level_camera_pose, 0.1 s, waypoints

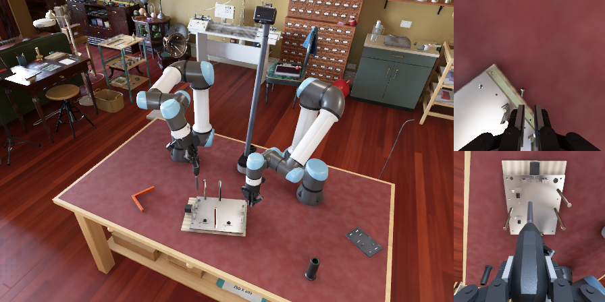R -125 868 1056, 33 94 -3, 9 0 100, 32. L 146 1166 1087, -1 100 0, 76 0 -65, 11. Camera 1252, 1 61 79, 100 -2 0
R469717514533594497509500600032 L537792522499600500576500435011

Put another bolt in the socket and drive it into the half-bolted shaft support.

R469717514534594496509501600022 L537794523500600501536501407012
